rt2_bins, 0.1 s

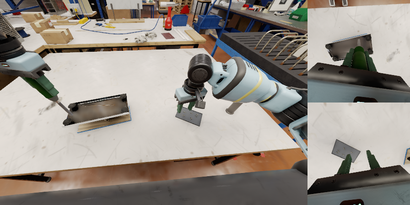R 474 -171 154, 1 0 -100, -19 98 -1, 46. L 474 329 301, 0 0 -100, 26 97 0, 31. Base. Camera 195 -4 537, 65 -5 -76, -8 -100 0

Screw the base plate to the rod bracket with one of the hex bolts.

0 128 128 128 128 128 128 149 128 128 128 128 128 128 253 128 128 128
